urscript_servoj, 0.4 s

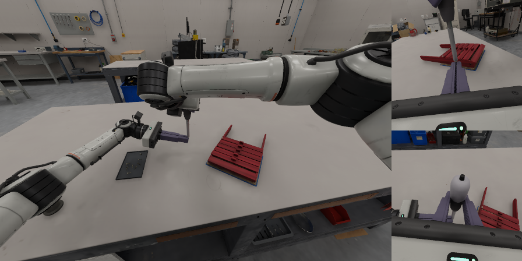R joints 111 -3 -97 81 -122 89 94, 611 49 226, 81 -14 -57, -17 -99 0, 29. L joints 62 28 -57 49 -41 75 -90, 600 62 86, 1 -98 -20, -100 -1 0, 2. Torso joints 217. Base. Camera 158 3 443, 82 3 -57, 4 -100 0
servoj([1.9441, -0.0447, -1.7014, 1.4134, -2.1378, 1.5456, 1.6440]) # right
rq_move(196) # right
servoj([1.0894, 0.4924, -0.9989, 0.8555, -0.7179, 1.3095, -1.5637]) # left
rq_move(252) # left
set_torso([0.217])
set_base([0.000, 0.000, 0.0000])

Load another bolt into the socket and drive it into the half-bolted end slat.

servoj([1.9362, -0.0454, -1.7072, 1.4222, -2.1440, 1.5428, 1.6588]) # right
rq_move(216) # right
servoj([1.0884, 0.4924, -0.9959, 0.8564, -0.7114, 1.3103, -1.5655]) # left
rq_move(255) # left
set_base([0.000, 0.000, 0.0005])
